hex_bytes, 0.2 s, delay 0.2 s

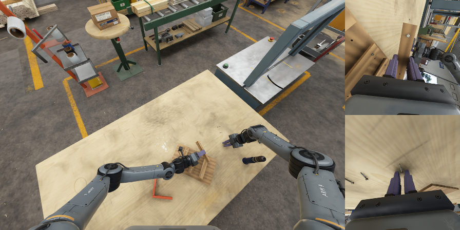R 414 912 189, -42 91 -7, 16 0 -99, 14. L 204 830 111, 82 41 40, 37 -91 17, 28. Base. Head 0 64. Camera 929, 0 90 44, 100 0 0

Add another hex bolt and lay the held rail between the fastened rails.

7FC7FE7F3800800800FF8800800800800800800FFF800800800800800
